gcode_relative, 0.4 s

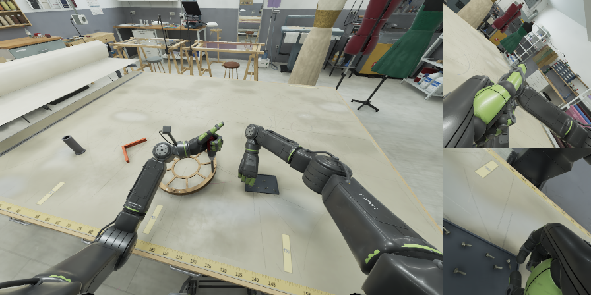R 464 -126 785, -8 1 -100, -97 23 8, 3, tips 18 34 107, 18 60 108, 6 43 74, -10 41 66, -21 39 60. L 480 -19 998, -37 -93 -3, -93 38 -4, 0, tips 65 -95 79, 23 -33 65, 5 -31 66, -11 -31 67, -29 -45 75. Base. Head 0 45. Camera 105 0 1367, 70 0 -71, 0 -100 0

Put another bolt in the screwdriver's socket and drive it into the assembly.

T1 G91 G1 X0.0 Y0.0 Z0.0 A0.0 B0.0 C0.0 S3.6
T2 G91 G1 X0.7 Y0.5 Z-3.2
